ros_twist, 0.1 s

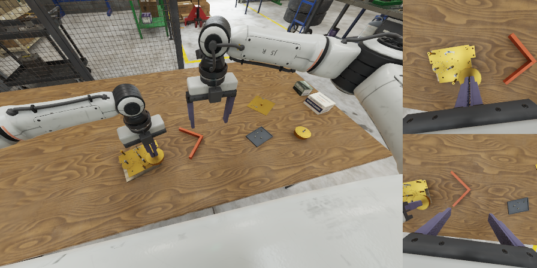R 456 -110 200, 0 0 -100, 0 -100 0, 110. L 432 115 92, -1 5 -100, 32 -95 -5, 3. Base. Head -12 54. Camera 142 -15 570, 58 -12 -81, -21 -98 0

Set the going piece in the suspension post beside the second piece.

right_twist: {linear: {x: 0.000, y: 0.000, z: 0.000}, angular: {x: 0.00, y: 0.00, z: 0.00}}
right_gripper: {position: 0.110}
left_twist: {linear: {x: -0.004, y: -0.001, z: -0.002}, angular: {x: 0.00, y: 0.00, z: 0.00}}
left_gripper: {position: 0.000}
cmd_vel: {linear: {x: 0.000, y: 0.000}, angular: {z: 0.00}}
head: {pan: 0.00, tilt: 0.00}
